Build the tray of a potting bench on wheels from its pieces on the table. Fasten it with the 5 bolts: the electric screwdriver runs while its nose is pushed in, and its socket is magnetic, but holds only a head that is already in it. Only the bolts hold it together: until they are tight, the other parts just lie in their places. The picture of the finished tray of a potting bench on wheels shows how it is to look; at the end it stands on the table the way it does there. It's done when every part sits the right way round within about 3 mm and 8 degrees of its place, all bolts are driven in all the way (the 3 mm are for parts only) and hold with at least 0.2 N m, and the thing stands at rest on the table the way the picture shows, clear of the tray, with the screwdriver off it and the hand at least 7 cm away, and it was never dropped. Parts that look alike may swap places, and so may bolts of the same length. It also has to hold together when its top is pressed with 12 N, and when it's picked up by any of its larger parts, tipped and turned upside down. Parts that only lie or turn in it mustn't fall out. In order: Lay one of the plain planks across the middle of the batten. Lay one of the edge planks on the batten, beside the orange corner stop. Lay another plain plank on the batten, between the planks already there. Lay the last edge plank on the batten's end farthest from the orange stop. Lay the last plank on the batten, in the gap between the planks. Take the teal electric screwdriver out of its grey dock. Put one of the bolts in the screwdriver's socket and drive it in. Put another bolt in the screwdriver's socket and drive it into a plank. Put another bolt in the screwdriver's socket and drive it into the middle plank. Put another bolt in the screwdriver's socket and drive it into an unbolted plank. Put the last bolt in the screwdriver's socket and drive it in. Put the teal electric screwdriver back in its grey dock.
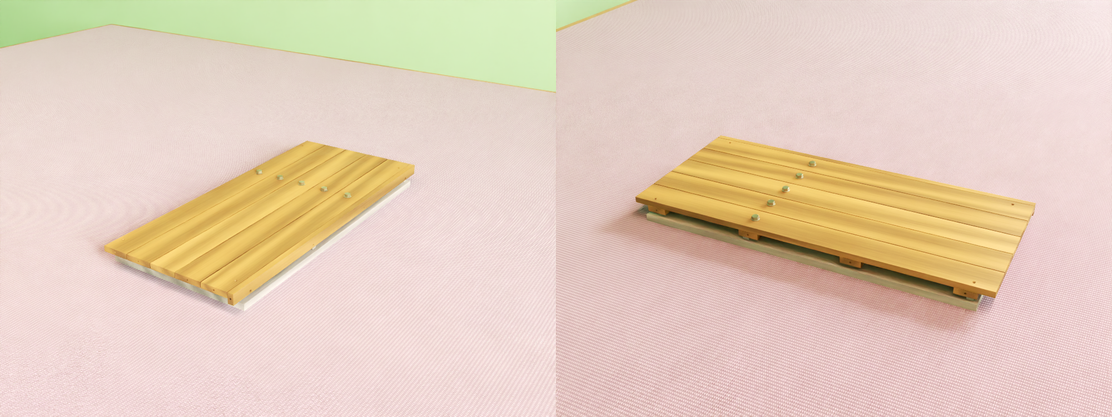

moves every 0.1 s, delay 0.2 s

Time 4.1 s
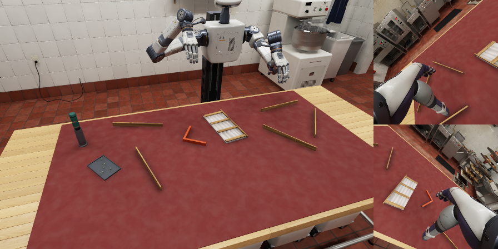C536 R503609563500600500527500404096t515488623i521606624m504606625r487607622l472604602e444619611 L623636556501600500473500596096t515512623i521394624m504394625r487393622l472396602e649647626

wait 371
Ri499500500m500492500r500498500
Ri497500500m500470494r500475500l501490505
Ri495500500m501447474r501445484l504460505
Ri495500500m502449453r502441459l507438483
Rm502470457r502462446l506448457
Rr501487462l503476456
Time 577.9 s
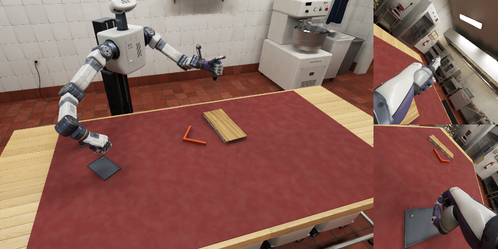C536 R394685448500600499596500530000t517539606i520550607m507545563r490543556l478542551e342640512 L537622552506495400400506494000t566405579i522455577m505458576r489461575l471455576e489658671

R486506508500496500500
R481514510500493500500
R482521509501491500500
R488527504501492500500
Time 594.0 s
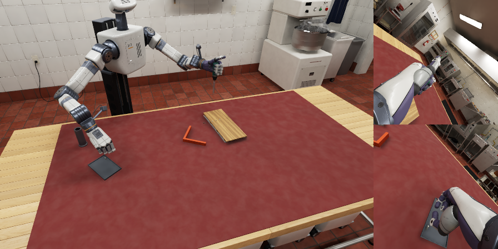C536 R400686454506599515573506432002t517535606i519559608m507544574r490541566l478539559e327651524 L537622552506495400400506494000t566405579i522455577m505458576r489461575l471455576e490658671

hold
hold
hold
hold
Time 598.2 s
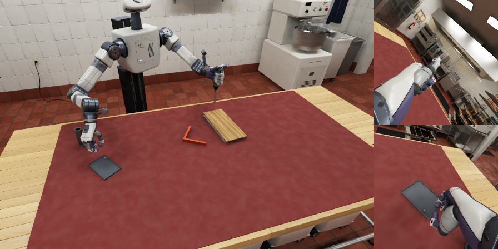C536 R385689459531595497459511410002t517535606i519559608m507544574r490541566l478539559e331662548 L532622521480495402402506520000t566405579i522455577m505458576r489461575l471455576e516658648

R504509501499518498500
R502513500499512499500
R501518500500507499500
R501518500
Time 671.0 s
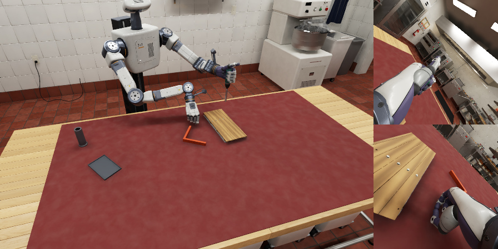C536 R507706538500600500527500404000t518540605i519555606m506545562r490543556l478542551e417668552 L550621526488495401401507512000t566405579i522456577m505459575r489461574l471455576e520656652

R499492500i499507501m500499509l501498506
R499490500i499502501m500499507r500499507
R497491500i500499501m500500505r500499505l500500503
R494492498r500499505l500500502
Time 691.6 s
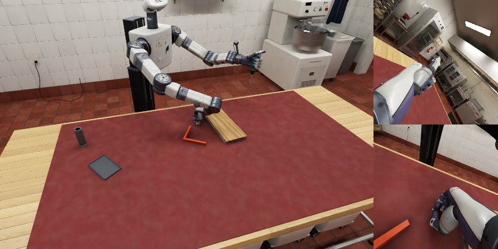C536 R507705538467594491473500596002t517535606i518560608m507544574r490541566l479539559e459638536 L600621573513495401401507487000t566405579i522456577m505459575r489461574l471455576e540656688

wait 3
R500502500t500499501
R500503500
hold
R499504500t500500501i500499501
Rt500501500i500499500r500500499
Rt500504499i501497499m500500498r500500498l500500499
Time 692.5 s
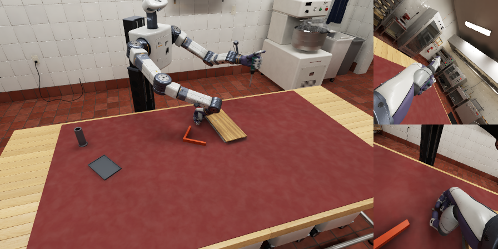C536 R508706538467594491473500596002t518535606i518559607m507544574r490541566l479539559e460638537 L600621573513495401401507487000t566405579i522456577m505459575r489461574l471455576e540656688

Rt500505498i501496498m500500497r500500497l500500497
Rm500500497r500500497
R500504500m500500497r500500497l501500497
Ri500499500m500500497r500500497l501501498
Rt500501500i500499500m500500497r499500497l501501498
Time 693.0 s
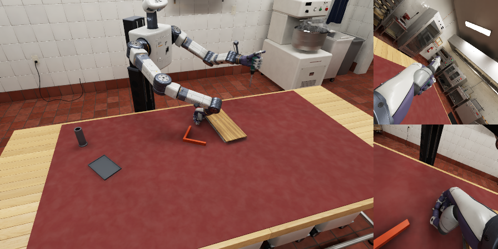C536 R508706538467594491473500596000t518539604i519555605m507544571r491541563l479539557e460638537 L600621573513495401401507487000t566405579i522456577m505459575r489461574l471455576e540656688

R499504500m500500497r499500497l500500498
Rt500501501i500499501m500500497l500500498
Rm500500497r500501497l500500498
Ri500499501m500500497l500501498
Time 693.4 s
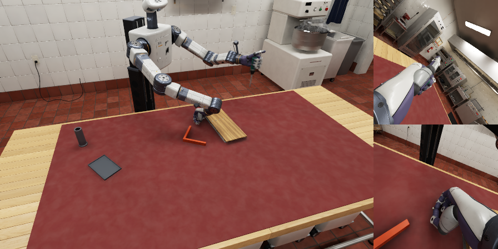C536 R508706538467594491473500596000t519540603i519554605m507544567r490540560l479540554e460638537 L600621573513495401401507487000t566405579i522456577m505459575r489461574l471455576e540656688

Rt500502500i500498500m500501498r500501498
Rm500501498r500501498l500501499
Rr500501499l500501499
hold
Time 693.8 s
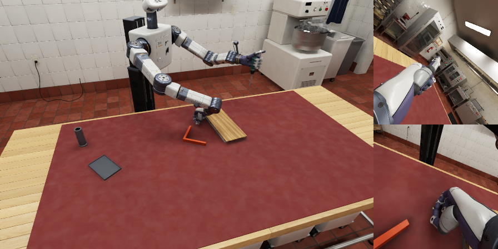C536 R508706539467594491473500596000t519540604i519554605m507544564r490541557l479541552e460638537 L600621573513495401401507487000t566405579i522456577m505459575r489461574l471455576e540656688

Rr500501499
hold
R500502500
R500501500
R500499500
R500498500t499503500
R499496500
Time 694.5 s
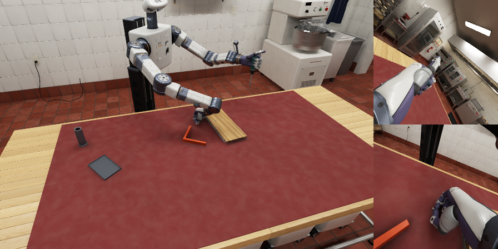C536 R508706539467594491473500596000t519540604i519554606m507545563r490543556l478542551e460638537 L600621573513495401401507487000t566405579i522456577m505459575r489461574l471455576e540656688

R499496500t500503499i501497499
hold
hold
Rt500503498i500496498
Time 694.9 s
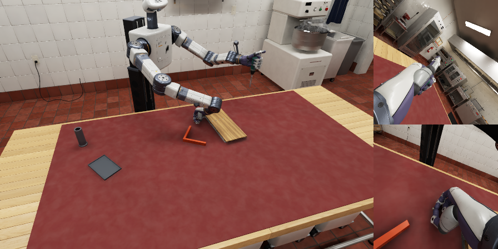C536 R507705539467594491473500596000t518541605i519554607m507545563r490543556l478542551e459638536 L600621573513495401401507487000t566405579i522456577m505459575r489461574l471455576e540656688

hold
hold
hold
hold
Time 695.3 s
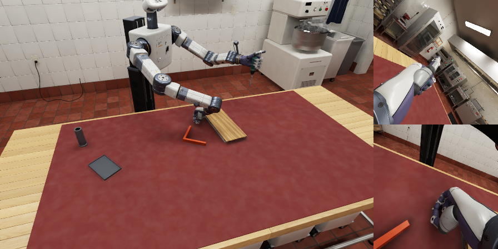C536 R507705539467594491473500596000t518540605i519554607m507545563r490543556l478542551e459638536 L600621573513495401401507487000t566405579i522456577m505459575r489461574l471455576e540656688

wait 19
Rt501504499
hold
hold
hold
hold
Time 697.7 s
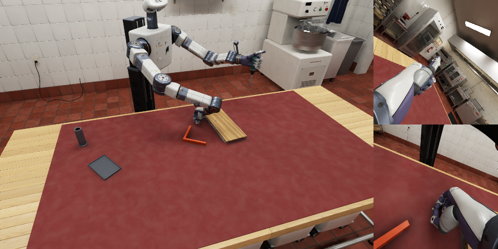C536 R507705539467594491473500596000t518541605i519554607m507545563r490543556l478542551e459638536 L600621573513495401401507487000t566405579i522456577m505459575r489461574l471455576e540656688

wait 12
Rt500503498
hold
hold
hold
hold
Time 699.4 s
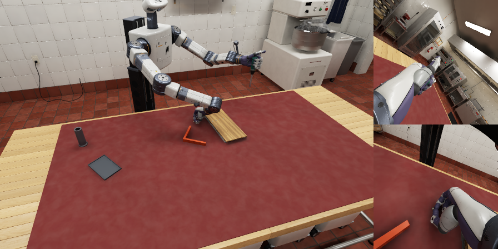C536 R507705539467594491473500596000t518541606i519554607m507545563r490543556l478542551e459638536 L600621573513495401401507487000t566405579i522456577m505459575r489461574l471455576e540656688

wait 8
R500499500 L498499499
R499496500 L494496497
R499492500 L488492493
R500490500 L482487489501501500500
R501489500 L476483485501503500500
R500486500500501501500 L470479483501504500500
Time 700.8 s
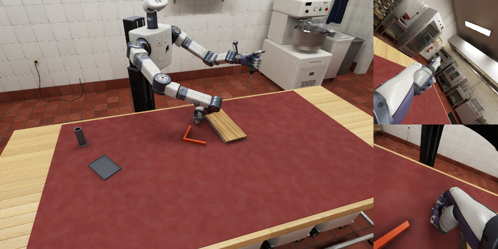C536 R507704539467594491473500596000t518541606i519554607m507545563r490543556l478542551e459637536 L599620572513495401401507487000t566405579i522456577m505459575r489461574l471455576e540657687

R500483500500503502500 L467478480501505500500e503490489
R500479501499506504500 L464476478501507500500
R501478504499509507500 L463476478501508500500e505485488
R503480507498511509500 L464477479501508500500
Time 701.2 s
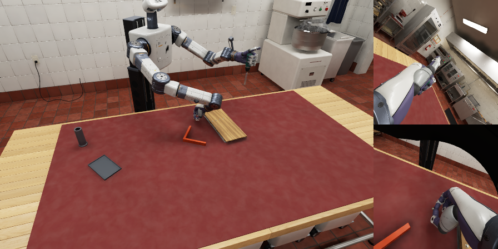C536 R507698539466593491474500597000t518541606i519554607m507545563r490543556l478542551e458635534 L588613566508496400401507491000t566405579i522456577m505459575r489461574l471455576e540654682

R504483510499512510500 L466479480501508499500e503485487
R505485511499513510500 L468478481501508499500
R505488512500512510500 L471478482501507500500e504483488
R505491512500512510500 L471477482501507500500
